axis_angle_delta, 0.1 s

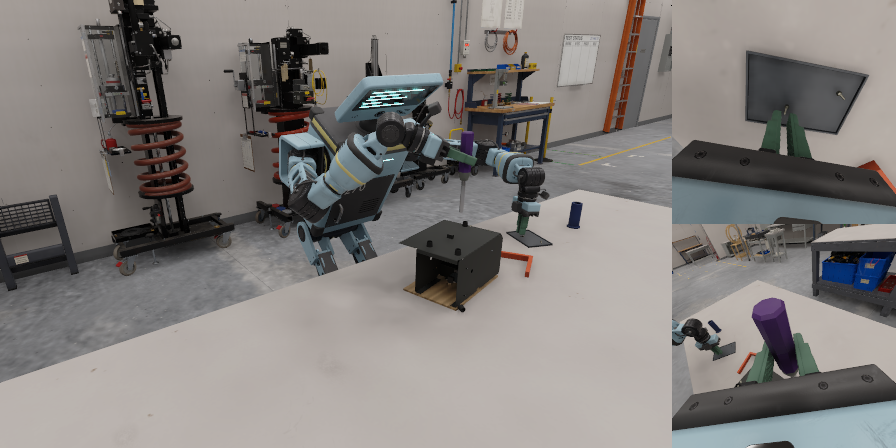R 680 -107 409, 54 76 -38, 82 -58 0, 27. L 498 442 31, -3 -5 -100, 90 -44 0, 10. Base. Camera 1352 -924 624, -79 50 -35, 54 84 -4

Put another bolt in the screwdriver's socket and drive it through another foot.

right position: -0.1 0.0 0.1; gripper: 0.0
left position: 0.0 -0.1 -0.3; gripper: 0.9
base: 0.0 0.0 0.0
